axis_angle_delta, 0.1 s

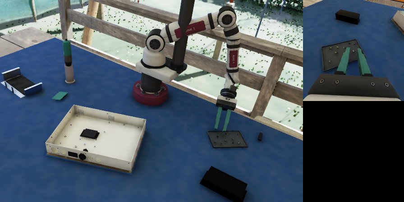R 54 383 39, 82 22 -53, 27 -96 1, 24. Camera 969 546 768, -71 -39 -58, -54 84 9

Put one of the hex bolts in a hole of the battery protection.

position: 0.0 0.0 -0.2; rotation: 0.49 0.85 -0.20 0.4
